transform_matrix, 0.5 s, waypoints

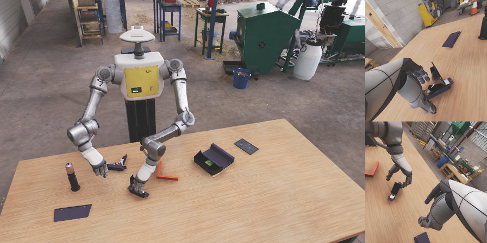R 683 -316 967, 1 0 -100, 83 56 1, 24, tips 14 22 134, 16 79 136, 7 47 80, -11 44 71. L 702 -131 834, -12 -11 -99, -74 67 1, 60, tips 11 -2 136, 25 -77 135, 6 -80 135, -11 -82 131. Base. Camera 1582 -203 1892, -77 26 -58, 30 95 4
right matrix: -0.560 0.829 0.008 0.683 0.829 0.560 0.001 -0.316 -0.003 0.007 -1.000 0.967; gripper: 0.024; thumb: 0.014 0.022 0.134; index: 0.016 0.079 0.136; middle: 0.007 0.047 0.080; ring: -0.011 0.044 0.071
left matrix: -0.659 -0.743 -0.121 0.702 -0.734 0.669 -0.113 -0.131 0.166 0.014 -0.986 0.834; gripper: 0.060; thumb: 0.011 -0.002 0.136; index: 0.025 -0.077 0.135; middle: 0.006 -0.080 0.135; ring: -0.011 -0.082 0.131
base: 0.000 0.000 0.000

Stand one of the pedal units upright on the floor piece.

right matrix: -0.560 0.829 0.009 0.683 0.829 0.560 0.001 -0.316 -0.004 0.008 -1.000 0.967
left matrix: -0.662 -0.740 -0.118 0.702 -0.729 0.672 -0.129 -0.149 0.175 0.001 -0.985 0.803; gripper: 0.059; thumb: 0.010 -0.004 0.135; middle: 0.006 -0.079 0.135
